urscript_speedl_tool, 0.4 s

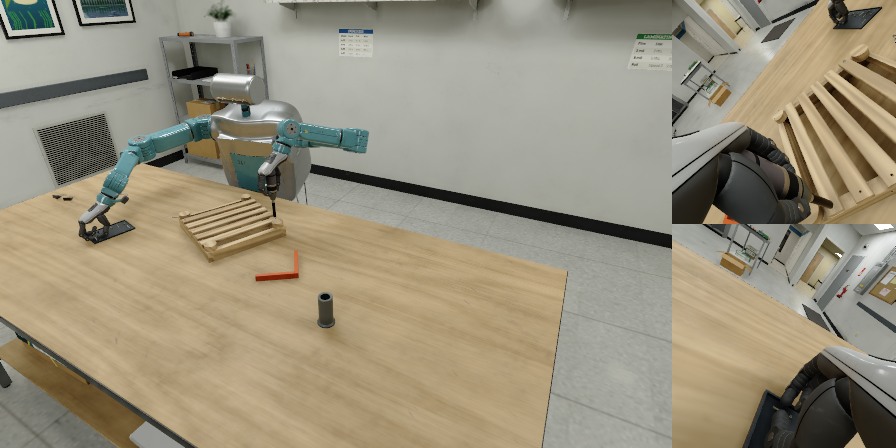R -887 760 1266, 2 98 -19, -76 -11 -64, 0, tips 18 36 106, 18 58 108, 7 43 74. L -238 599 1318, 7 100 4, 68 -8 73, 25, tips 19 -27 124, 23 -67 124, 6 -66 124. Base. Camera 761, -1 49 87, 100 2 0

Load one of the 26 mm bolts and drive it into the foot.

speedl(in_tool([0.000, 0.000, 0.000, 0.00, 0.00, 0.00]), a=5) # right
rq_move(255) # right
set_thumb([0.000, 0.009, 0.000]) # right
set_index([0.003, -0.012, -0.003]) # right
set_middle([0.000, 0.000, 0.000]) # right
speedl(in_tool([0.000, 0.000, 0.000, 0.00, 0.00, 0.00]), a=5) # left
rq_move(229) # left
set_thumb([0.000, 0.000, 0.000]) # left
set_index([0.000, 0.000, 0.000]) # left
set_middle([0.000, 0.000, 0.000]) # left
set_base([0.000, 0.000, 0.000])
